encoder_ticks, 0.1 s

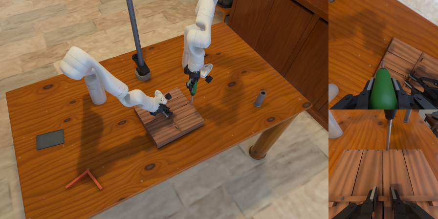R joints -9 46 -42 121 -47 13 120, 391 -9 850, -3 64 -77, 100 5 0, 28. L joints 2 19 -38 103 15 62 -75, 394 138 990, 1 2 -100, 50 -87 -1, 37. Camera 1078 -391 1966, -51 27 -82, 45 89 1
1940,2571,1570,3429,1508,2192,3408,28,2070,2269,1615,3220,2219,2758,1193,37

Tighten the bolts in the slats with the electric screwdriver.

1940,2572,1570,3429,1508,2192,3408,28,2076,2279,1619,3228,2225,2744,1186,0
